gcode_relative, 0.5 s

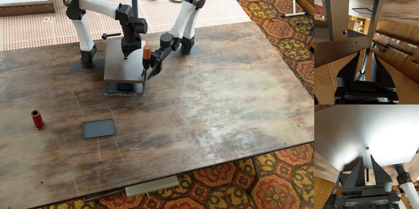R 183 -108 922, 6 20 -98, -96 27 0, 22. L 343 -42 902, 62 -78 -11, 78 62 -1, 34. Camera 1401 -410 2071, -58 25 -78, 29 95 9

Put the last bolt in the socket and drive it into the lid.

T1 G91 G1 X-3.9 Y-0.5 Z-5.7 A-0.2 B0.4 C0.6 S22.2
T2 G91 G1 X0.0 Y0.0 Z0.0 A0.0 B0.0 C0.0 S33.5
